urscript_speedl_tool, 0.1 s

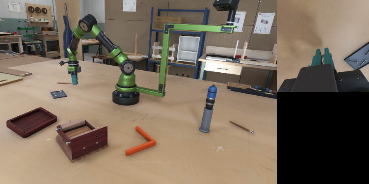R -425 406 1226, 1 100 0, -2 0 -100, 11. Camera 450, 2 35 94, 100 -5 0

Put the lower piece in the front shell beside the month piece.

speedl(in_tool([-0.044, 0.180, -0.109, -0.13, 0.04, -1.05]), a=5)
rq_move(239)
